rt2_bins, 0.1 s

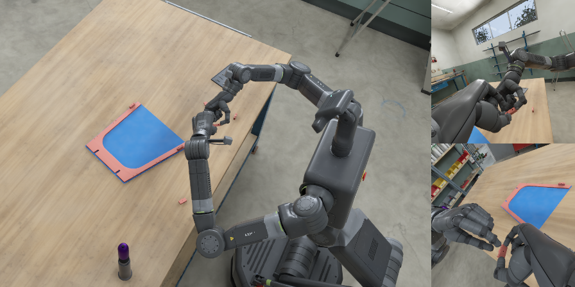R 486 -6 204, -52 73 -45, 84 34 -41, 13, tips 17 27 106, 17 66 108, 6 45 63, -10 43 56, -22 41 51. L 494 10 233, -11 -62 -78, -53 70 -48, 7, tips 15 -31 125, 16 -63 126, 6 -44 74, -10 -40 66, -21 -39 60. Base. Camera 157 1080 1631, 17 -57 -80, -89 -43 12

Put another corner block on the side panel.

0 128 128 128 128 128 128 255 128 128 128 128 128 128 128 128 128 128 128 128 128 128 128 128 125 124 128 128 130 237 128 128 128 128 128 128 128 128 128 128 128 128 128 128 128 128 128 128
